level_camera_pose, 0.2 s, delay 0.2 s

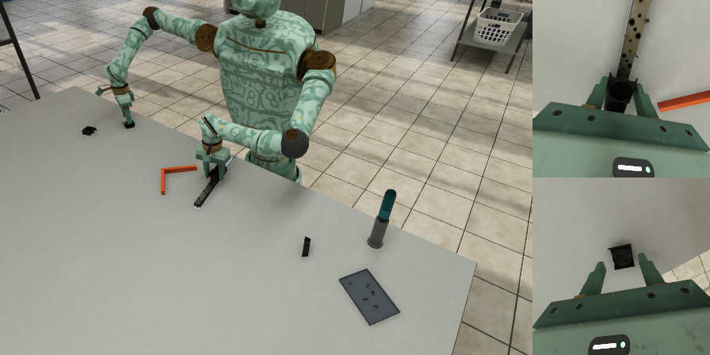R -590 821 1404, 0 100 0, -51 0 86, 58. L -166 831 1027, -1 100 1, -95 -1 33, 45. Base. Camera 866, 2 63 77, 100 -3 0
R353705601500600500449500586058 L459708507499600501405499533045 B500500500

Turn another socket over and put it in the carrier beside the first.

L459709507499600501405499532035
